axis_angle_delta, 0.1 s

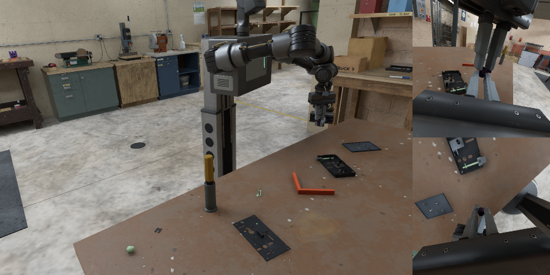R 469 12 174, 0 3 -100, -79 -62 -2, 16. L 468 18 141, 17 -98 0, -98 -17 -1, 13. Base. Camera 839 -1295 624, -59 71 -39, 78 62 -5

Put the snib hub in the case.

right position: 0.0 0.0 0.0; rotation: -0.20 -0.97 0.12 0.1; gripper: 0.0
left position: 0.0 0.0 0.0; rotation: -0.94 -0.11 -0.31 0.1; gripper: 0.0
base: 0.0 0.0 0.0
